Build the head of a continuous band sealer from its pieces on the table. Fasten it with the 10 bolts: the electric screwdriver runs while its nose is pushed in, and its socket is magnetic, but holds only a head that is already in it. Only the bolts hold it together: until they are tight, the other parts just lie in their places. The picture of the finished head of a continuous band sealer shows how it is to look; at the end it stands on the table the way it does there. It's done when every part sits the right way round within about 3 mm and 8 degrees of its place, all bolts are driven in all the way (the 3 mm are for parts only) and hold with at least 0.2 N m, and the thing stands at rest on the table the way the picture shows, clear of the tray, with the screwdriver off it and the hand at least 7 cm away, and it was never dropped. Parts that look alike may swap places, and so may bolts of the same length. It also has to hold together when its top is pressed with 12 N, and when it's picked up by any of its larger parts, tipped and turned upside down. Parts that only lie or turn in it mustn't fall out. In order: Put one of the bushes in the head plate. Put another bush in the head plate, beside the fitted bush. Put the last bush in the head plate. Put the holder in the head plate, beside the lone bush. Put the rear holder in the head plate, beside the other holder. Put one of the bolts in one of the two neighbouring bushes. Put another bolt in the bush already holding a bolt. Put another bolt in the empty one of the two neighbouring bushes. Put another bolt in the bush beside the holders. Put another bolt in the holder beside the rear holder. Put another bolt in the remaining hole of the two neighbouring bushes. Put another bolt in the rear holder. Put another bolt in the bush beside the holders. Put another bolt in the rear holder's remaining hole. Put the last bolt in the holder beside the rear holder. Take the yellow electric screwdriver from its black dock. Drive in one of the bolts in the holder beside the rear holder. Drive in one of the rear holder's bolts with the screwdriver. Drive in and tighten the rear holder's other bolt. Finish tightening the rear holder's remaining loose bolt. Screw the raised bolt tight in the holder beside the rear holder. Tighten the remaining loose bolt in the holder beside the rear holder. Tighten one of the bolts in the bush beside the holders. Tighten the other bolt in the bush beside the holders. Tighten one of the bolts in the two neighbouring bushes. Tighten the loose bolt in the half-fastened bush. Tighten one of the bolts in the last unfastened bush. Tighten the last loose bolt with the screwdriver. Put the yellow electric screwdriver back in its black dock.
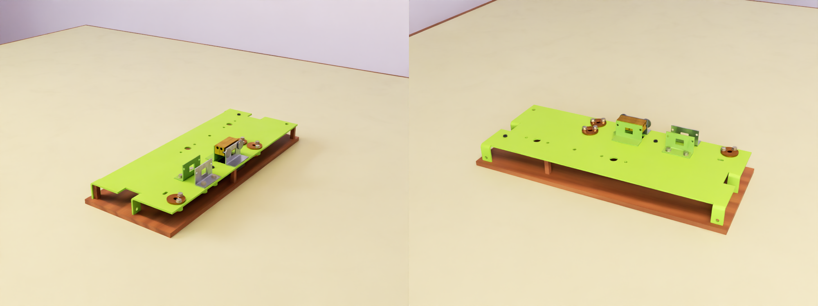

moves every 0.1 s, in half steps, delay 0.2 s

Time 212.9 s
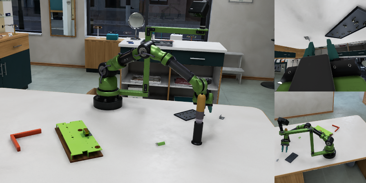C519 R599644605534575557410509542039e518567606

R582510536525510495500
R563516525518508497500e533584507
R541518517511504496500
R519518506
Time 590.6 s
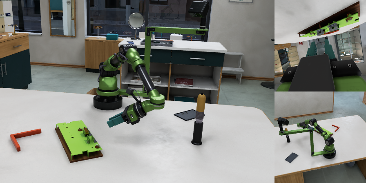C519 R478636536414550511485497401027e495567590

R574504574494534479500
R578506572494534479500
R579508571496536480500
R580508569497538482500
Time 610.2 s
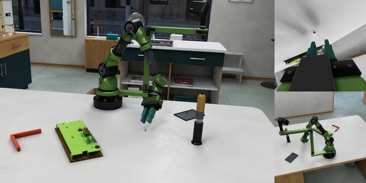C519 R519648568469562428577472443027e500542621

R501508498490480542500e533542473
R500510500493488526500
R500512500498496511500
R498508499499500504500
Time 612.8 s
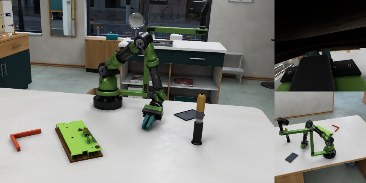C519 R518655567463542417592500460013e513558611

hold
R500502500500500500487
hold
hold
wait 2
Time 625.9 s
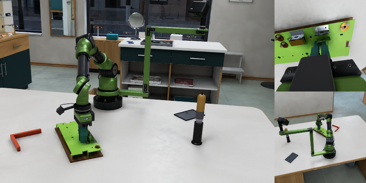C519 R452651523500600500543500410010e445559592

R498480499500500500517
R500488500
R500494500
hold
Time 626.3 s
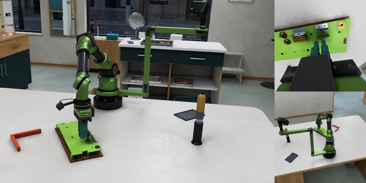C519 R452646523500600500543500410010e445557594

hold
hold
hold
hold
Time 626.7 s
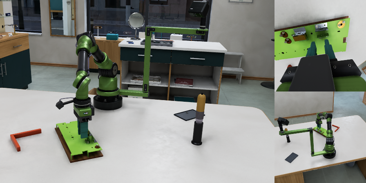C519 R452645523500600500543500410027e445557594

hold
hold
hold
hold
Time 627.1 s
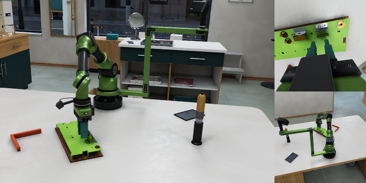C519 R452645523500600500543500410027e445557594

hold
hold
hold
hold
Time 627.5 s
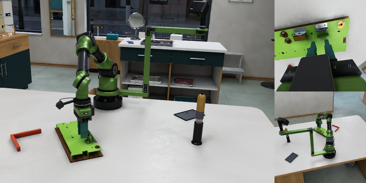C519 R452645523500600500543500410027e445557594

hold
hold
hold
hold
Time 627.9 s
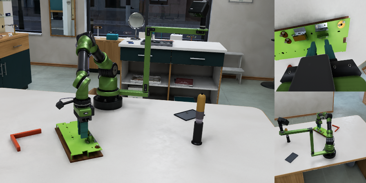C519 R452645523500600500543500410027e445557594

hold
hold
hold
hold
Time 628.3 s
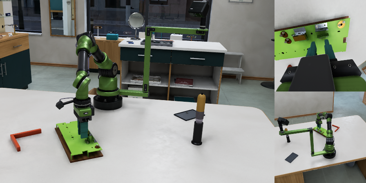C519 R452645523500600500543500410027e445557594

hold
hold
hold
hold
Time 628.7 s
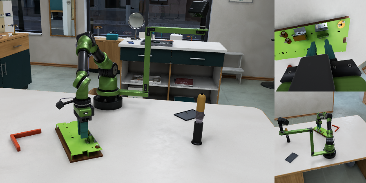C519 R452645523500600500543500410027e445557594

hold
hold
hold
hold
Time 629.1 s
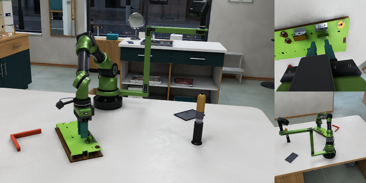C519 R452645523500600500543500410027e445557594

hold
hold
hold
hold
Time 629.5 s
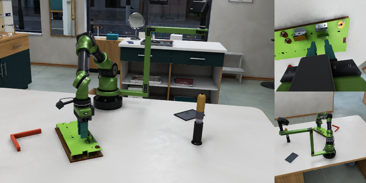C519 R452645523500600500543500410027e445557594

hold
hold
hold
hold
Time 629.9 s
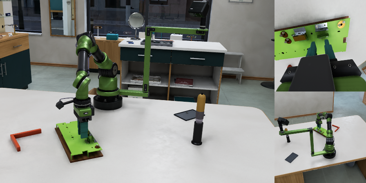C519 R452645523500600500543500410027e445557594

hold
hold
hold
hold
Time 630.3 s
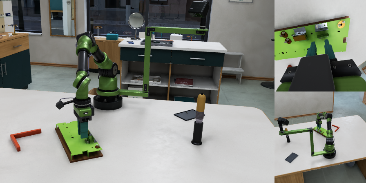C519 R452645523500600500543500410027e445557594

hold
hold
hold
hold
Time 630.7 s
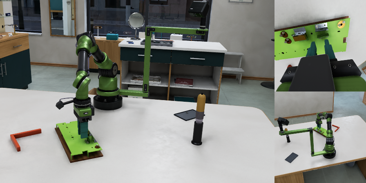C519 R452645523500600500543500410027e445557594

hold
hold
hold
hold
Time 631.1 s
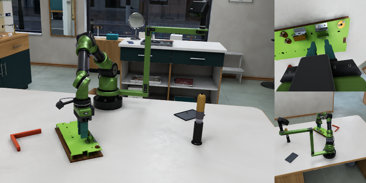C519 R452645523500600500543500410027e445557594

hold
hold
hold
hold
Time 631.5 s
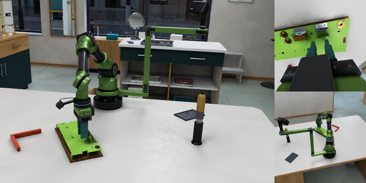C519 R452645523500600500543500410027e445557594

hold
hold
hold
hold
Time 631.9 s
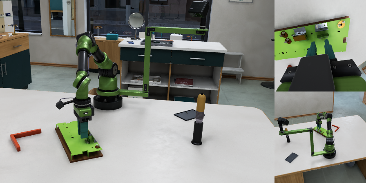C519 R452645523500600500543500410027e445557594

hold
hold
hold
hold
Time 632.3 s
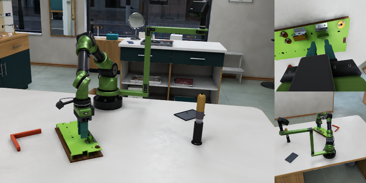C519 R452645523500600500543500410027e445557594

hold
hold
hold
hold
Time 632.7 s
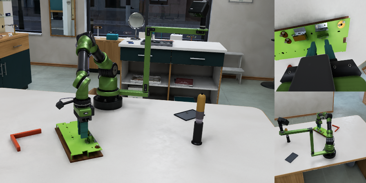C519 R452645523500600500543500410027e445557594

hold
hold
hold
hold
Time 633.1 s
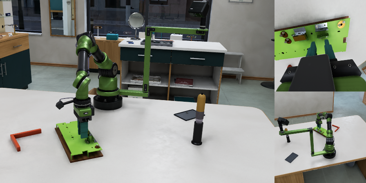C519 R452645523500600500543500410027e445557594

hold
hold
hold
hold
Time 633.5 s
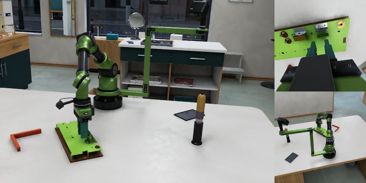C519 R452645523500600500543500410027e445557594

hold
hold
hold
hold
